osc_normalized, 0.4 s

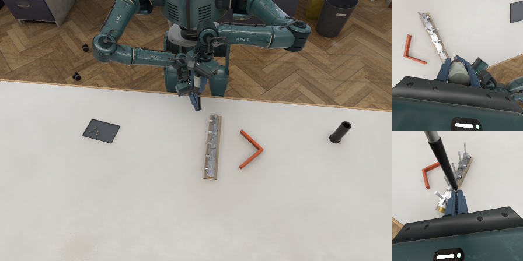R 421 66 121, 70 43 -57, 53 -85 0, 3. L 438 71 283, 22 -14 -97, -57 -82 0, 32. Base. Camera 1078 169 1035, -51 -9 -86, -12 99 -3

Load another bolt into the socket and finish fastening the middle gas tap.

[0.000, -0.001, 0.002, 0.000, 0.000, 0.000, 1.00, 0.000, -0.002, -0.026, -0.001, 0.000, 0.170, 1.00, 0.000, 0.000, 0.000]
